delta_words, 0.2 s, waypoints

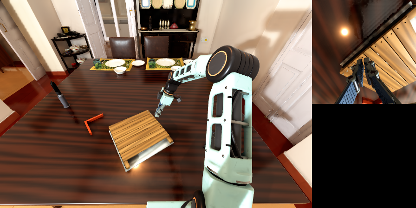R 10 586 576, -34 94 -3, 6 -1 -100, 6. Base. Camera 689, 0 66 75, 100 0 0

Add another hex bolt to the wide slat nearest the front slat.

R left 9 up 1 away 5 tipaway 1 ccw 1 tipleft 2 close 6 B500500500
